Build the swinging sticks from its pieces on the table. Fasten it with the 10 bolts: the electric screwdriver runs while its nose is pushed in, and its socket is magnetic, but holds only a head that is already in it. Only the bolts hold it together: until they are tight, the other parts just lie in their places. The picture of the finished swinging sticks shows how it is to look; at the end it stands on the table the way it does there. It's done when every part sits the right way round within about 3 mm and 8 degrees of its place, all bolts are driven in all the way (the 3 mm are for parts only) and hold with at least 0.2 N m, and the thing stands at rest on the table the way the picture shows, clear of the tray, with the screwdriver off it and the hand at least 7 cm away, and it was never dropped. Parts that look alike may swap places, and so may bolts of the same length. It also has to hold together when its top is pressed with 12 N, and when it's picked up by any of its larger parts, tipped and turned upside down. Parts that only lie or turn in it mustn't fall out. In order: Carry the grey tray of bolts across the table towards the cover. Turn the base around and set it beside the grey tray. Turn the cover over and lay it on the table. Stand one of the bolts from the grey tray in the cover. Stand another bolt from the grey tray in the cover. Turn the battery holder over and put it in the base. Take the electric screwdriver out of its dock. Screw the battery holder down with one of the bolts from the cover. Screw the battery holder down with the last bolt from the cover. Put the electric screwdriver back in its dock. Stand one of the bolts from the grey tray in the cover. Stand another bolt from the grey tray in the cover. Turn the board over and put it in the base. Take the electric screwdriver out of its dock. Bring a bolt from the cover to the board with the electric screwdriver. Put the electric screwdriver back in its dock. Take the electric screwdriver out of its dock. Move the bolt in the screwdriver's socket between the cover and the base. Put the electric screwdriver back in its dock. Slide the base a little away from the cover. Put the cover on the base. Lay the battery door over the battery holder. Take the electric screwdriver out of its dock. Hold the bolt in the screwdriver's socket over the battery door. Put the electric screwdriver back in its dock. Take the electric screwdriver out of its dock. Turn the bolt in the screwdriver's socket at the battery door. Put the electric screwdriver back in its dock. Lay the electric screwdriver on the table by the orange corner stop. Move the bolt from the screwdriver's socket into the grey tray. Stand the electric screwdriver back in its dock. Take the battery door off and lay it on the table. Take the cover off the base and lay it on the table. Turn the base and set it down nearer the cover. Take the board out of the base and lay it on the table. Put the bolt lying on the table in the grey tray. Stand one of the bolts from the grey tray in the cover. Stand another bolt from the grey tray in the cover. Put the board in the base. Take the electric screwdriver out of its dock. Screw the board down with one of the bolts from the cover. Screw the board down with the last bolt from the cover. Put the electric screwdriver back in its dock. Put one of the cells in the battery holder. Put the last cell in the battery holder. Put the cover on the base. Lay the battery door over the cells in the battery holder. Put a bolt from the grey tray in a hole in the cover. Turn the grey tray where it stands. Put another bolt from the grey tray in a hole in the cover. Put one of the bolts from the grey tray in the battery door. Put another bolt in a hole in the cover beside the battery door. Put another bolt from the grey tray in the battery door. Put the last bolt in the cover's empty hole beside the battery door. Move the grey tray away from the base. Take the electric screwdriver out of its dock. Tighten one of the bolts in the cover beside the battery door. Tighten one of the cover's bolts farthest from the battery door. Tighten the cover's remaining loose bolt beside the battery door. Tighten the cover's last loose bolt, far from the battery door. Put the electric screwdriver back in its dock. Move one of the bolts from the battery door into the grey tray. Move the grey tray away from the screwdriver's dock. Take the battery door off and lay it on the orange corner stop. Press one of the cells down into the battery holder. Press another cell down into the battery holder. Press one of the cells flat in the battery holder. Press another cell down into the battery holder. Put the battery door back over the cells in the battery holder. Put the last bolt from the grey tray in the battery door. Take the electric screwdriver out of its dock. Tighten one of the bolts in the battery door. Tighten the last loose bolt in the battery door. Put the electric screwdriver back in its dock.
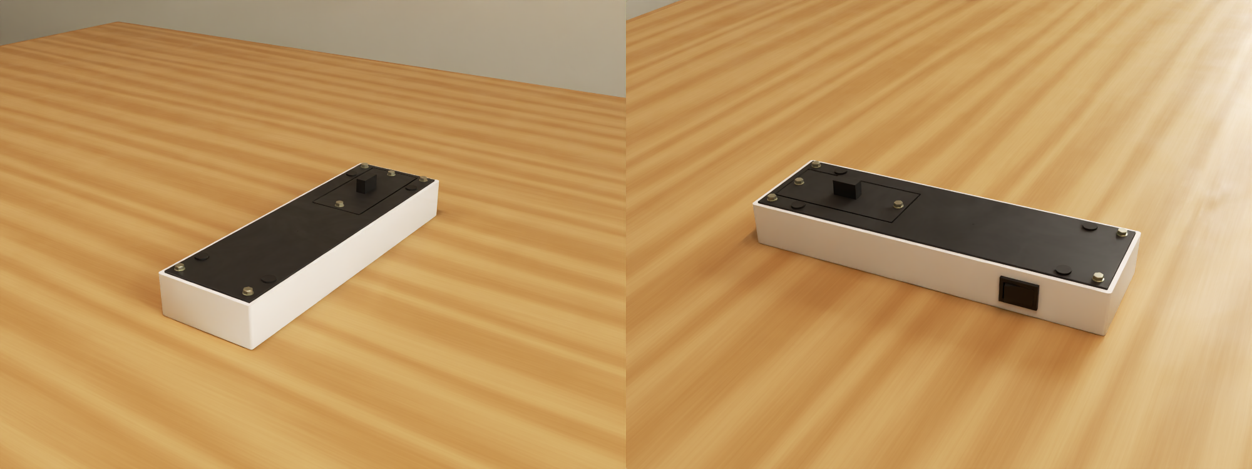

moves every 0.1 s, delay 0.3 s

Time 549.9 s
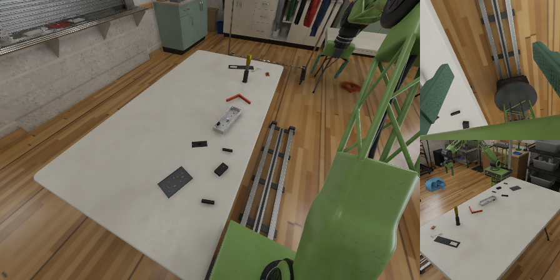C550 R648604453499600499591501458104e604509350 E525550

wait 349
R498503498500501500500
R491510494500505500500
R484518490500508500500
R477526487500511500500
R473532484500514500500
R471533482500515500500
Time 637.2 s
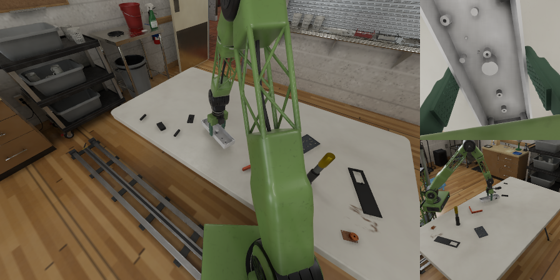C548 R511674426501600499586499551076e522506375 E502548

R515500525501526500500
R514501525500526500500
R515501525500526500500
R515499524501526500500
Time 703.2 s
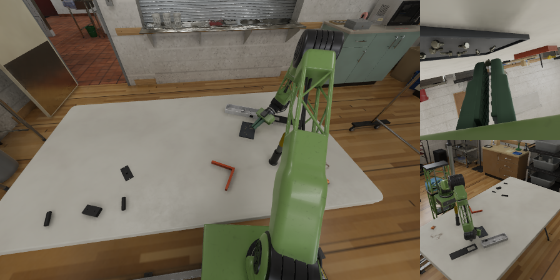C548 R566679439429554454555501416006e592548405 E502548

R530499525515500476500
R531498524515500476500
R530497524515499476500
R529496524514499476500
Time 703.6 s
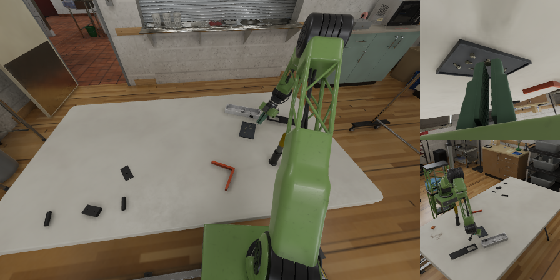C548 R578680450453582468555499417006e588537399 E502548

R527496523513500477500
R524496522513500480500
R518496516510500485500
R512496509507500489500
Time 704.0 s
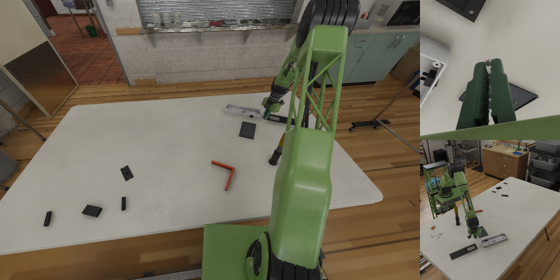C548 R592679460486598488555498417006e582528394 E502548

R507498505
R503499502501500497500
hold
hold
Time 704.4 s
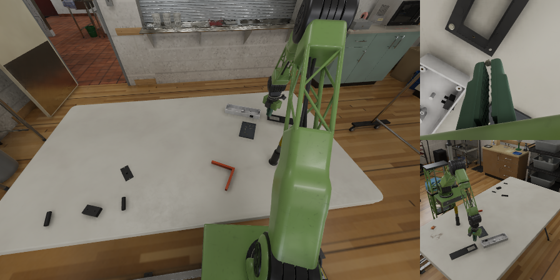C548 R600677467509600503554497416006e578525392 E502548

hold
hold
hold
hold
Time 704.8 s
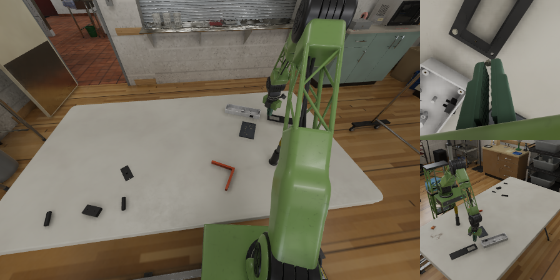C548 R601677468511599504554497416006e577524392 E502548

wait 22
R500501500500499500500
R500505499500498500500
R501510498500498500500
R501511498500497500500
R500510498500497500500
R500510498501498500500
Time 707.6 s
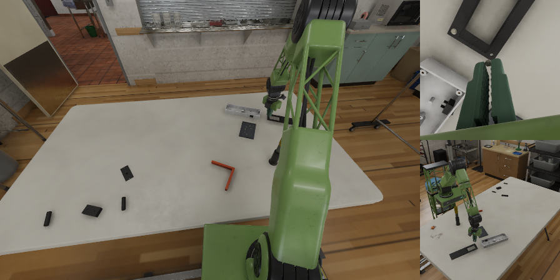C548 R601678468511599504556497417006e577525393 E502548

R501510498501498500500
R501506499
R500502500500499500500
hold
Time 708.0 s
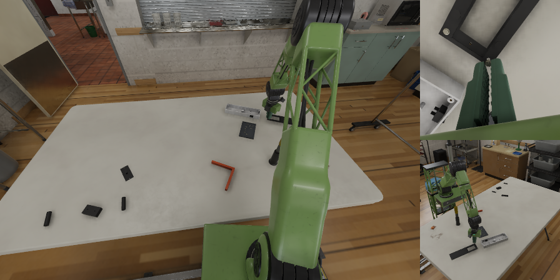C548 R602683467511599505559497419006e578527394 E502548

R499500500
hold
hold
hold
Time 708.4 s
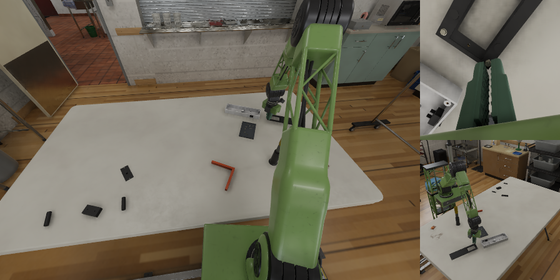C548 R602684467511599505560497420006e579528395 E502548

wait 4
R499499500
hold
R500500500
hold
hold
hold
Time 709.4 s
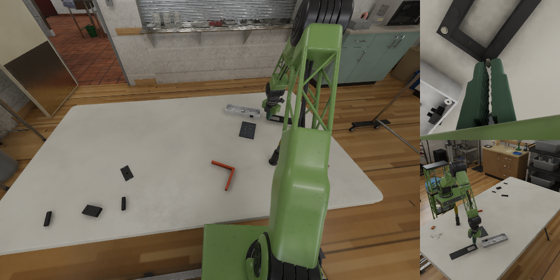C548 R601684467511599505560497420006e578528395 E502548

hold
R500501500
R500503500
R500504500
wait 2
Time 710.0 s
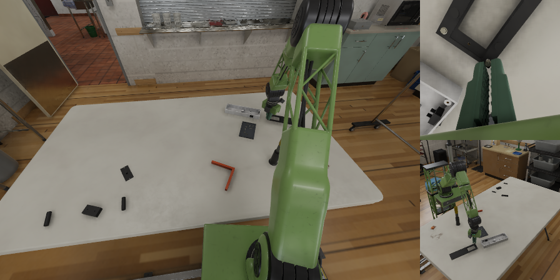C548 R601684467511599505560497420006e578528395 E502548

hold
hold
hold
hold
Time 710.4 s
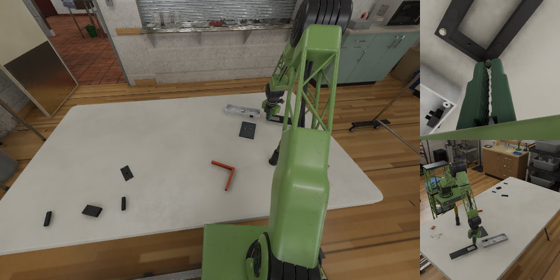C548 R601685467511599505560497420006e578528395 E502548

hold
R500502500
hold
hold
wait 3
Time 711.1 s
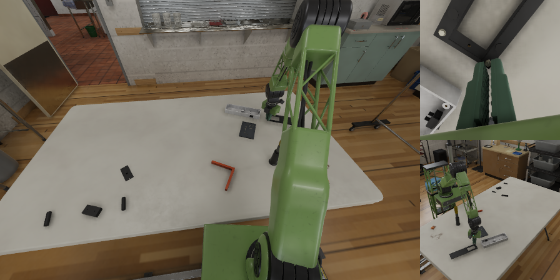C548 R601685467511599505560497420006e579529395 E502548

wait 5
R500497500
R500494500
hold
hold
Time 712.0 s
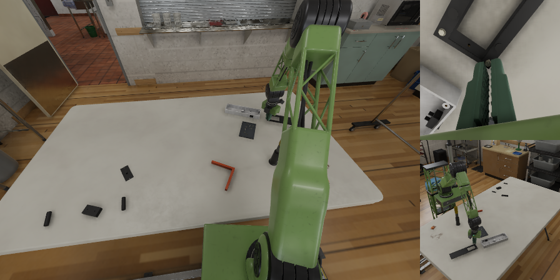C548 R601685467511599505560497420006e578529395 E502548

R500501501
hold
R500502500
R501503500
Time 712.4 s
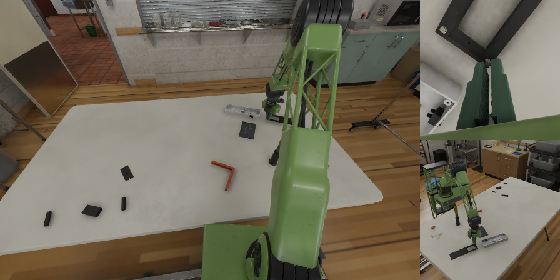C548 R601684467511599505560497420006e578528395 E502548

hold
R500501500
hold
hold
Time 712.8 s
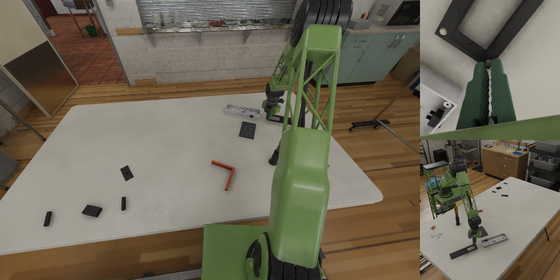C548 R602685467511599505560497420006e578528395 E502548

hold
hold
hold
R500501500
R500502500
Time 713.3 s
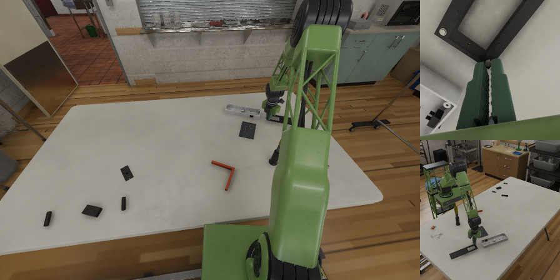C548 R601685467511599505560497420006e579529395 E502548

hold
hold
hold
hold
hold
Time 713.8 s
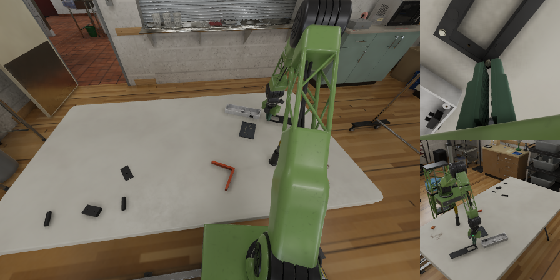C548 R601685467511599505560497420006e579529396 E502548

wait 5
R500499500
R499496500
R499495499
hold
R500499499
R500500500
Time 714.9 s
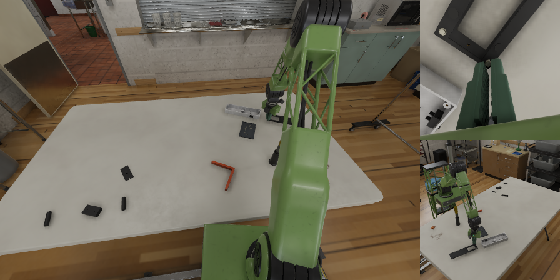C548 R601685467511599505560497420006e578528395 E502548

R500501500
R500504500
R500503500
R500502501
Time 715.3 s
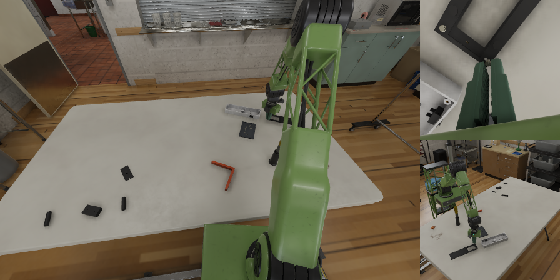C548 R601684467511599505560497420006e578528395 E502548

hold
R500500500
hold
hold
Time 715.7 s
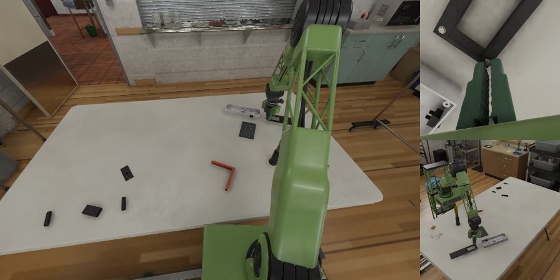C548 R601685467511599505560497420006e578529395 E502548

hold
hold
R500502500
R501503501
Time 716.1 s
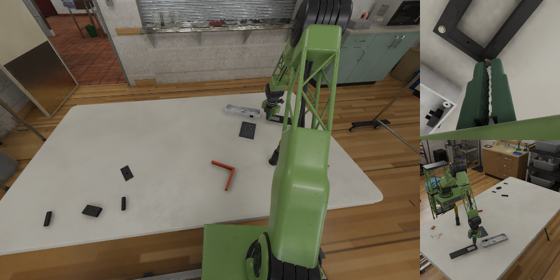C548 R601685467511599505560497420006e578528395 E502548

hold
hold
hold
hold
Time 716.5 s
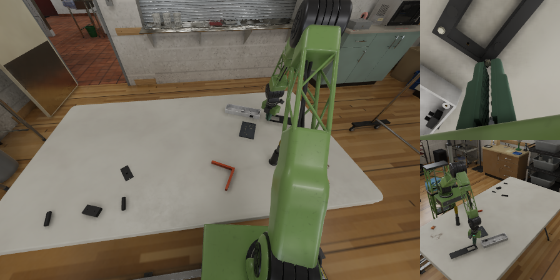C548 R601686467511599505560497420006e579529396 E502548

hold
hold
hold
hold
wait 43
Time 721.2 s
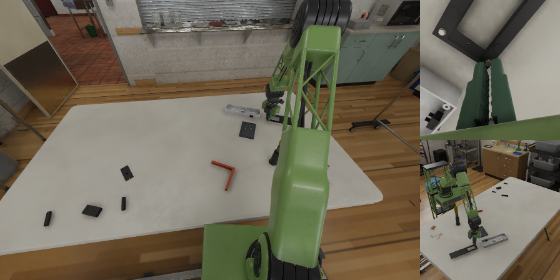C548 R601686467511599505560497420006e579529396 E502548

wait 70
R500499500
R500497500
R499496500
R499496500
R500495500
R501491500
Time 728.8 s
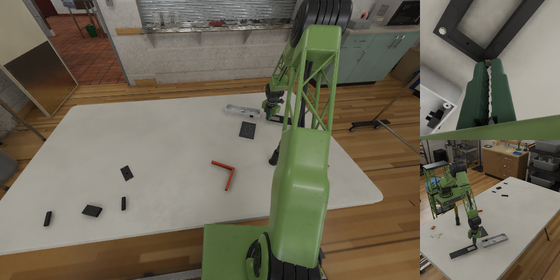C548 R601685467511599505560497420006e579529395 E502548

R500487500
R499485500
R500486500
R501492500
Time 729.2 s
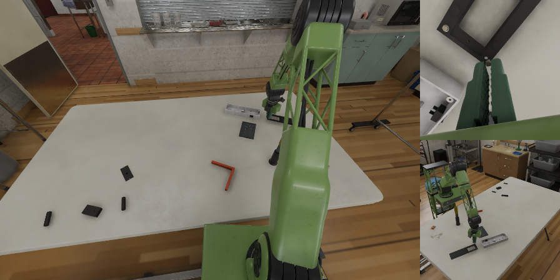C548 R601682467511599505560497420006e578527394 E502548

R501497500
hold
hold
hold
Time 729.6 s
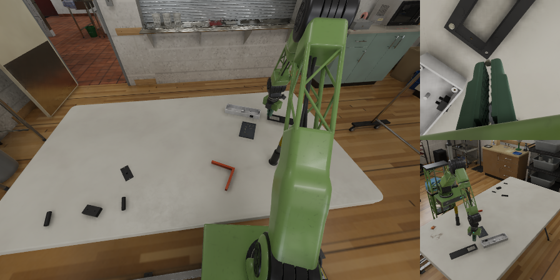C548 R601677467511599505560497420006e578524392 E502548

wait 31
R500504501500501500500
R500508501
R500511501500501500500
R500510501500502500500
R500510501
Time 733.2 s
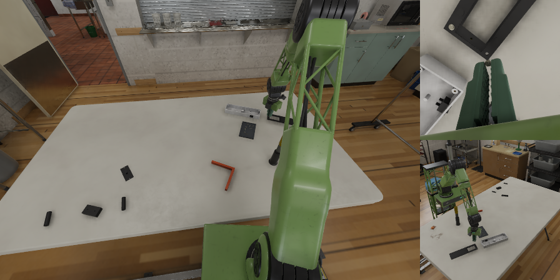C548 R601678467511599505559497420006e578524392 E502548

R500510501500501500500
R500506501500501500500
hold
hold
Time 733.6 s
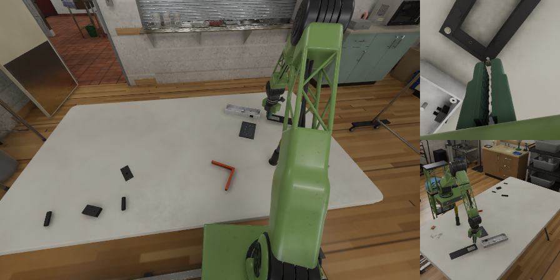C548 R601683467511599505558497418006e578527394 E502548

hold
hold
hold
hold
hold
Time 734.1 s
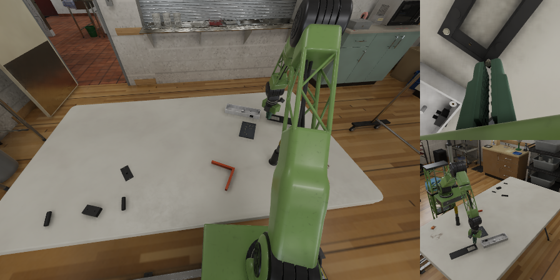C548 R601684468511599505557497418006e578528395 E502548

hold
hold
hold
hold
hold
hold
R500501500
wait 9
R500501500
R500503500
R500503500
R500502500
hold
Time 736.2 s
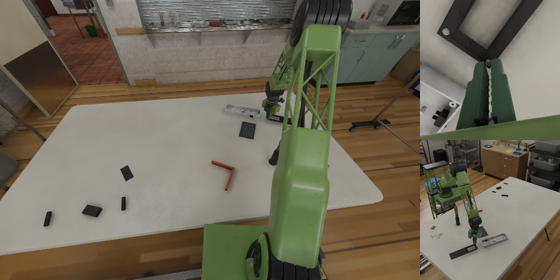C548 R601684468511599505557497418006e578529395 E502548

hold
hold
hold
hold
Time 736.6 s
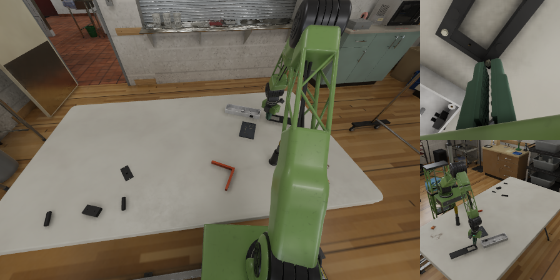C548 R601685468511599505557497418006e578529396 E502548

hold
hold
hold
R500501500
R500503500
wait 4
